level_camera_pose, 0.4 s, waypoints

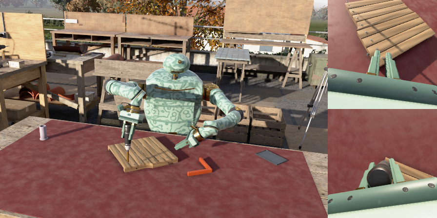R -159 630 1373, -19 93 -33, -87 0 48, 32. L 96 732 1485, -77 62 18, 23 0 97, 13. Base. Camera 826, 1 33 94, 100 -3 0
R460658593481593467413500548032 L524683621423562518523500597013 B500500500

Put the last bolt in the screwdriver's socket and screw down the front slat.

R460659594481593467413500548000
